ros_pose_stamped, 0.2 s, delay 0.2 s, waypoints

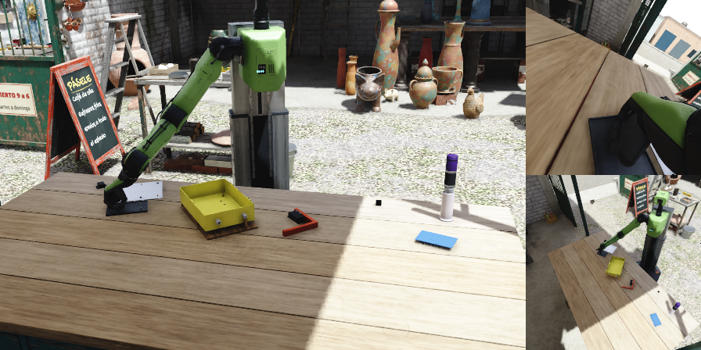R 413 -621 760, 11 -4 -99, -60 -80 -4, 0, tips 18 41 105, 19 54 107, 7 45 63, -10 43 56. Base. Camera 2278 -362 1590, -92 14 -37, 17 99 -3
pose: {position: {x: 0.4133, y: -0.6206, z: 0.7603}, orientation: {x: -0.947, y: 0.316, z: -0.058, w: 0.000}}
gripper: {position: 0.0000}
thumb: {thumb_x: 0.0181, thumb_y: 0.0407, thumb_z: 0.1052}
index: {index_x: 0.0191, index_y: 0.0536, index_z: 0.1069}
middle: {middle_x: 0.0068, middle_y: 0.0446, middle_z: 0.0629}
ring: {ring_x: -0.0099, ring_y: 0.0427, ring_z: 0.0558}
base: {forward: 0.0000, left: 0.0000, turn_left: 0.000}

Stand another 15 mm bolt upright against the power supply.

pose: {position: {x: 0.4124, y: -0.6204, z: 0.7661}, orientation: {x: -0.948, y: 0.311, z: -0.058, w: 0.003}}
thumb: {thumb_x: 0.0181, thumb_y: 0.0427, thumb_z: 0.1042}
index: {index_x: 0.0191, index_y: 0.0509, index_z: 0.1055}
middle: {middle_x: 0.0068, middle_y: 0.0438, middle_z: 0.0635}
ring: {ring_x: -0.0099, ring_y: 0.0419, ring_z: 0.0571}
